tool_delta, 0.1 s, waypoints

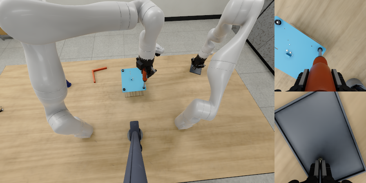R 510 779 660, 0 100 0, 68 0 -73, 2. L 47 520 401, 2 100 1, 66 0 -76, 37. Camera 807, 0 88 47, 100 0 0

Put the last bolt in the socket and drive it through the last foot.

R499500500500500500499 L500500506501500500464
